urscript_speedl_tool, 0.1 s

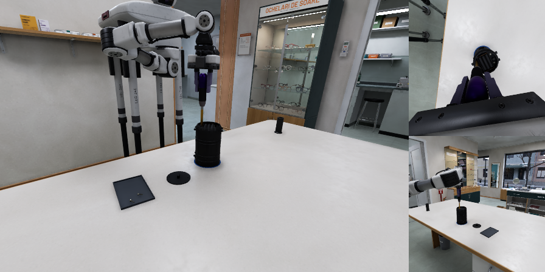R -3 77 754, -1 100 0, 94 1 -33, 35. Base. Camera 377, 1 34 94, 100 -3 0

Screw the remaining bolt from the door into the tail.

speedl(in_tool([0.001, 0.000, 0.014, 0.00, 0.00, 0.00]), a=5)
rq_move(254)
set_base([0.000, 0.000, 0.00])
